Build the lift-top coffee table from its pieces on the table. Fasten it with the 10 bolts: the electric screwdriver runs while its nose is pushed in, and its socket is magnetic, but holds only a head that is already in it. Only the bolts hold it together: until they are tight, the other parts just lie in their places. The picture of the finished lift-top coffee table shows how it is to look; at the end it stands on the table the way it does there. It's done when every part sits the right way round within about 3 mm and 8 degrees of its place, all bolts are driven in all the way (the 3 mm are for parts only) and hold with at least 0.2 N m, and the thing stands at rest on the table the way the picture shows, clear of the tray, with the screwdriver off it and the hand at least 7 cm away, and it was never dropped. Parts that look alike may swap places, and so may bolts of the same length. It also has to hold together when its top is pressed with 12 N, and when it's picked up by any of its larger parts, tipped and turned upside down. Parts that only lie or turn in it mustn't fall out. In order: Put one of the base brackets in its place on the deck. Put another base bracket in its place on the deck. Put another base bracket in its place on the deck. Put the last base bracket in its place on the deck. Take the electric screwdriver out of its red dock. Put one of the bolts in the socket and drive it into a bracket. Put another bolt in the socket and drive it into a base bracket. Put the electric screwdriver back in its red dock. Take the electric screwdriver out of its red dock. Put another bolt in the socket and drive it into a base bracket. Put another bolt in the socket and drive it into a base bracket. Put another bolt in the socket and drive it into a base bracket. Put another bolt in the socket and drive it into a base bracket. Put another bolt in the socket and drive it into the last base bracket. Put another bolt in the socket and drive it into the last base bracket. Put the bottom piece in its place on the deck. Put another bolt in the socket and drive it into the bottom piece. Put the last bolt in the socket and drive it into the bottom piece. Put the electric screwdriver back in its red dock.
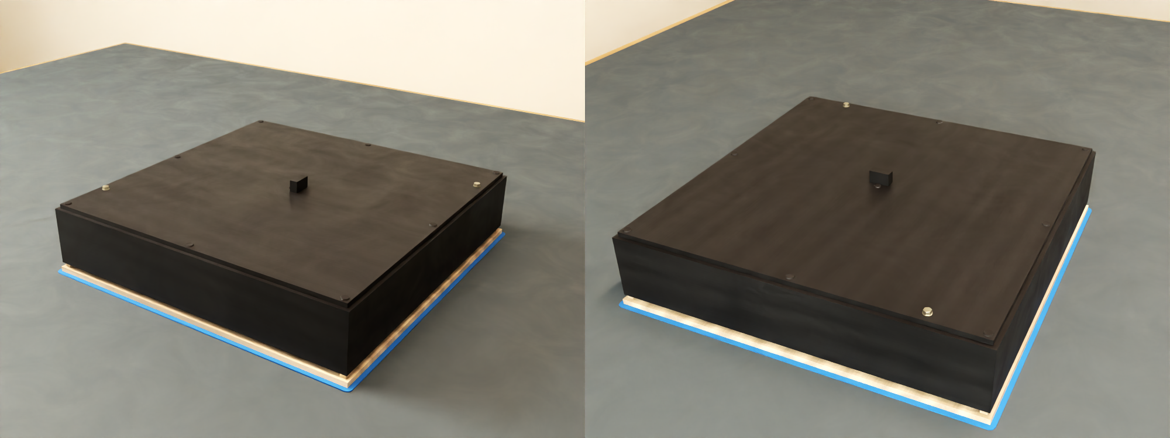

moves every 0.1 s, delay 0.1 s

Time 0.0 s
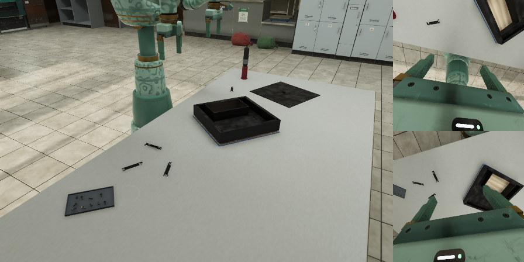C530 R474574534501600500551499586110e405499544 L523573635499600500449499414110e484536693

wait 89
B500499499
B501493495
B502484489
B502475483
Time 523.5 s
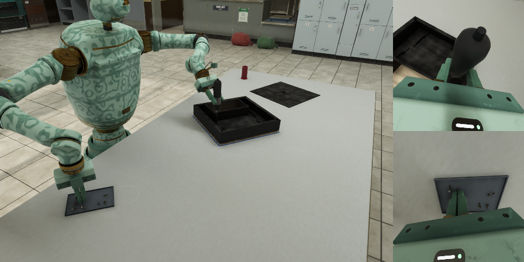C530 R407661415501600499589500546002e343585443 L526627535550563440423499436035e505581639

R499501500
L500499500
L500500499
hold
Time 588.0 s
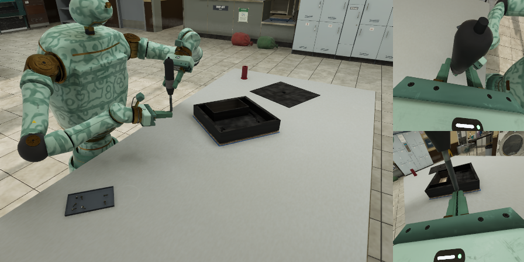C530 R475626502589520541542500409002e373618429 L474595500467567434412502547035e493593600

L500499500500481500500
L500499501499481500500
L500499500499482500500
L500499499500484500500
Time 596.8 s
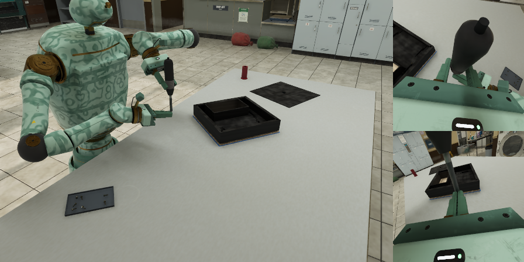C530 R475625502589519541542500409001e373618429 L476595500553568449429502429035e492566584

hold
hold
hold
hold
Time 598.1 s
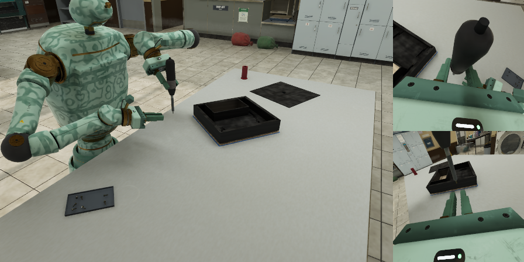C530 R466626497589520540541501409012e361615426 L478595501553568449429502429035e493567586

R472510463509513521500 L533507517
R473512457513517526500 L539508519500498499500
R472514454515521528500 L543509520499497499500
R470514454516523529500 L544509521
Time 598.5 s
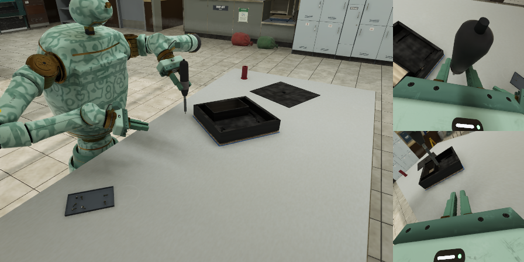C530 R452630480586543529519524405009e347601420 L493599508554568450431502428035e495575599

R468513457517524529500 L543509522500498500500
R465513459517524528500 L544509522500498500500
R462512460517523528500 L543508521499498499500
R461511462517522527500 L542508521499498499500
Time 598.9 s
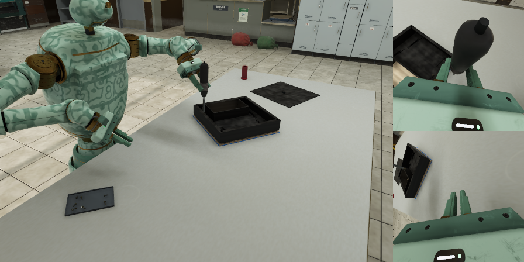C530 R438636461569571515471546416009e335588420 L512604517556567451433502426035e493582613

R461511462515521527500 L538507519
R463510462514520528500 L532506516500498500500
R464509462513519528500 L523504511
R464509461511517528500 L514501507
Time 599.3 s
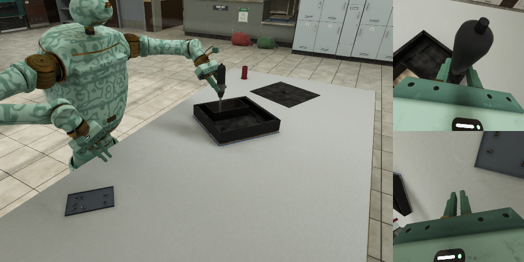C530 R421641444541590517429542443009e328581422 L530608525557567453435502424035e491586622

R466511463508514526500 L506499504
R470512467505511524500 L501499502
R476514473503509520500
R482514479501507516500
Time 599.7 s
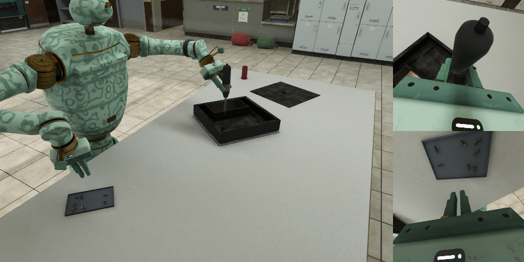C530 R407646428509597523407516466009e330582421 L534609527557567453435502424035e491587623

R488511487500504511500
R493507493500502506500
R496504497500501503500
hold
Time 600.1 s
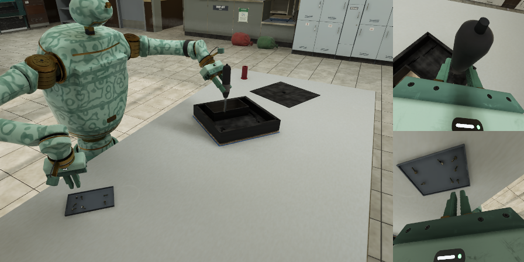C530 R401651421494597525404501473009e334585420 L534609527557567453435502424035e491587623

hold
hold
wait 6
L499499501
L499501501
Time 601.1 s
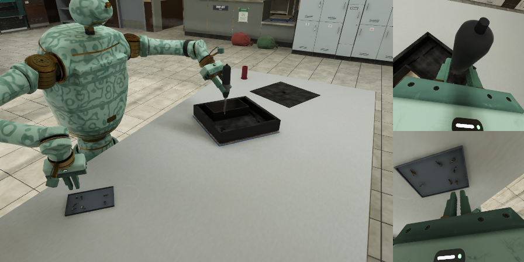C530 R401651421493597524404500473009e334585420 L534609527557567453435502424035e491587623

L499506501
L499512501
L499518501
L499524500500501500500
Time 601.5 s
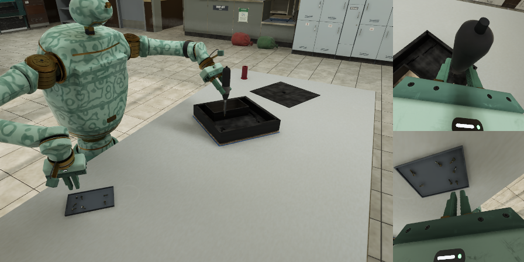C530 R401651421493597524404500473009e334585420 L534612527557567453435502424035e490588624

L499524500
L499521501
L499515501
L499508501
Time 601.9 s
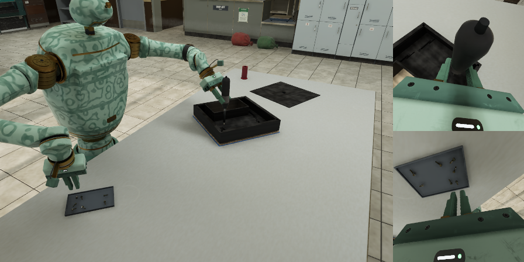C530 R401651421493597524404500473009e334585420 L534622527557567452435502424035e489593624

L499502500
hold
L499499501
hold
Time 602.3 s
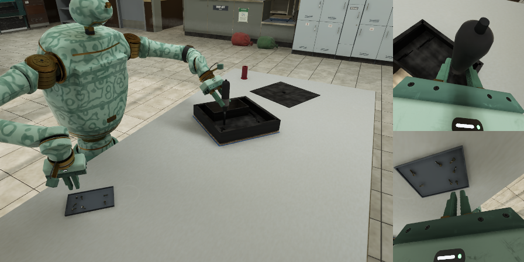C530 R401651421493597524404500473009e334585420 L534626527557567452435502424035e489595624

hold
hold
hold
hold
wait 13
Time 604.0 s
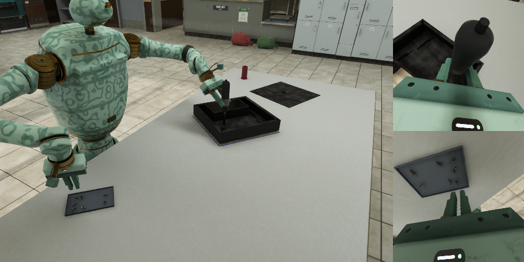C530 R401651421493597524404500473009e334585420 L534626527557567452435502424035e489595625

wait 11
R500500500499501500500
R500500500499504501500
R500499500499508502500
R500499499498516503500
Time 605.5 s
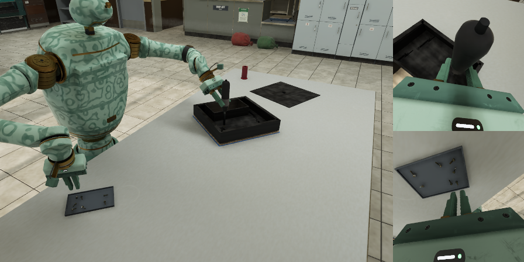C530 R401652421493597524403499476009e334585420 L534626527557567452435502424035e489595625

R501500499496523504500
R501500499495530506500
R502500499495534506500
R502500499495535506500e502496499
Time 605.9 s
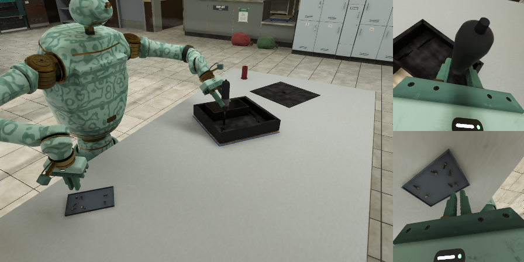C530 R402652420494598521401492510009e334585420 L534626527557567452435502424035e489595625

R502500498495535506500 Le500497500
R502499498495536505500
R502500499496537505500
R502500498496537505500
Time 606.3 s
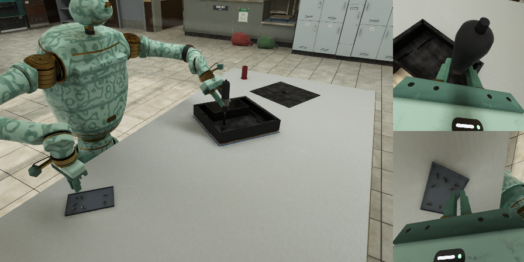C530 R403652419496599516421487561009e334584420 L534626527557567453435502424035e489594625

R503500498495536504500
R502499499495537503500
R502499499496537503500
R502499498496536503500
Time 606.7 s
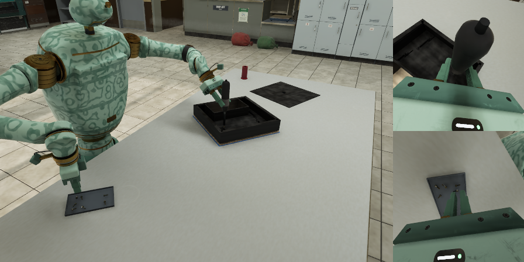C530 R404652418498599511468489594009e335584420 L534626527557567453435502424035e489594625

R502500498496536502500
R502500498496536502500
R502500498496537501500
R503499499497537500500
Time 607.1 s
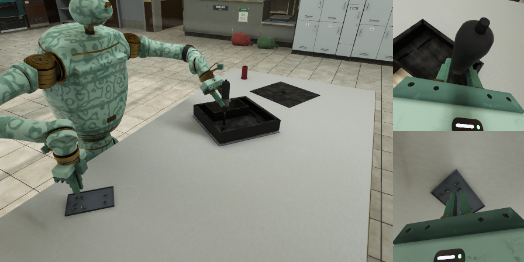C530 R405652417499600506523494597009e335584420 L534626527557567452435502424035e489594625

R502499499497536500500
R502499498497531500500
R501499499498526500500
R501499499498519500500
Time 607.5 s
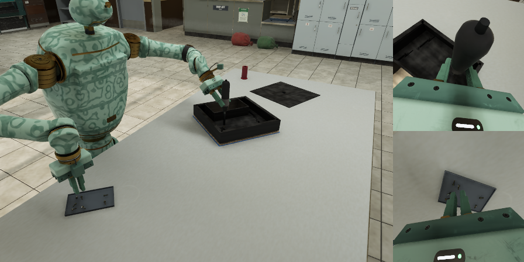C530 R407652416501600502570498572009e335584420 L534626527557567452435502424035e489594625

R500500500499512500500
R500500500500506500500
hold
hold
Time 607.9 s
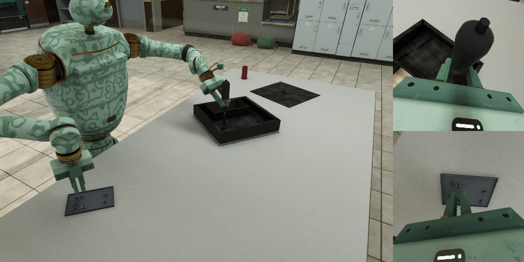C530 R407652416501600500583499556009e336584420 L534626527557567452435502424035e489594625

R499499501
hold
hold
hold
hold
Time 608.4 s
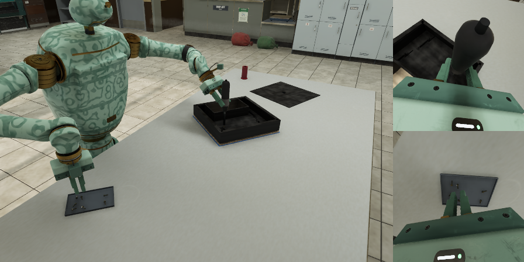C530 R407652416501600500583499555009e336584420 L534626527557567452435502424035e489594625

hold
hold
hold
hold
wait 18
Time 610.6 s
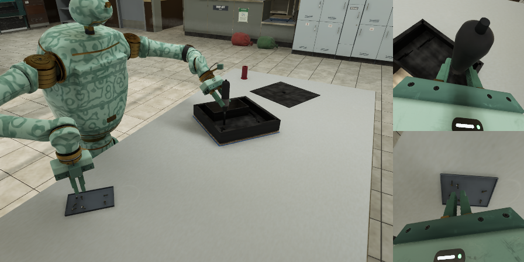C530 R407652416501600500583499556009e336584420 L534626527557567452435502424035e489594625

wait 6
R499502500 L499500500
R499505500499499500500 L499502500
R500509499 L499503499
R500514499500499499500 L500503499
R500515500500499499500 L500502500
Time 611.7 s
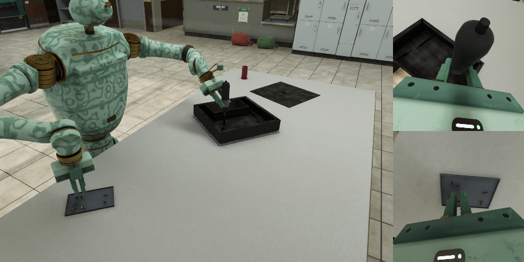C530 R407655416501600499583500556009e336585420 L534627527557567452435502424035e489595624

R500512500 L500500500
R500508500 L500499501
R499505500 L499499502
hold
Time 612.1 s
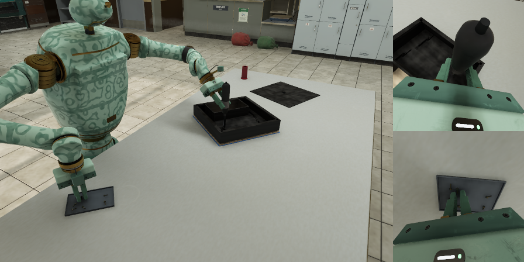C530 R407660415501600499582499557009e337586419 L534628526557567452435502424035e489595624

R499500501500500500503 L499499500
R500499501500500500503
R500499500500500500503 L501499500
R500499500500500500495 L500499501
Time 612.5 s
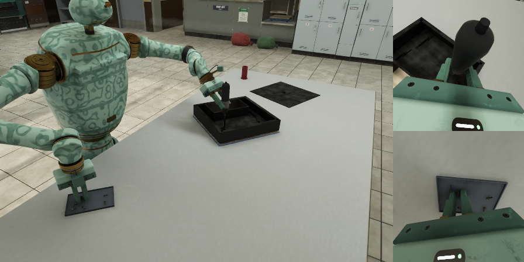C530 R407661416501600499582499557012e337586419 L534628527557567453435502424035e489595624

L498499501
R499500500
R499502500 L500499499
L501499500
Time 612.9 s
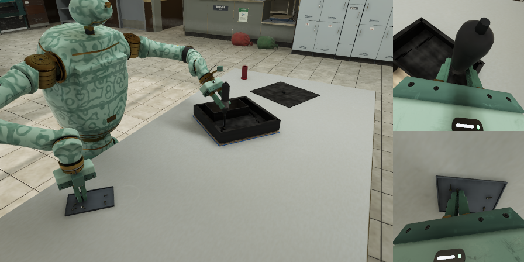C530 R407661416501600500582499557005e337586419 L534628527557567452435502424035e489595624

R500501500500500500495 L500500502
L499500502
L498500499
L499500498500500500500
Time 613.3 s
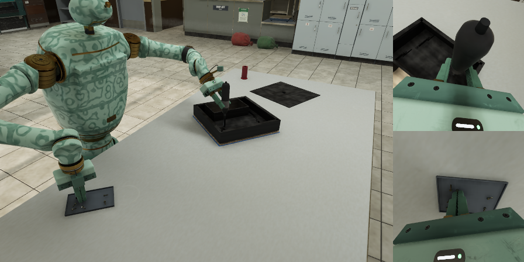C530 R407661415501600500582499557002e337587419 L534628527557567452435501424035e489595625

L502500499
L501500501
L498500502
hold
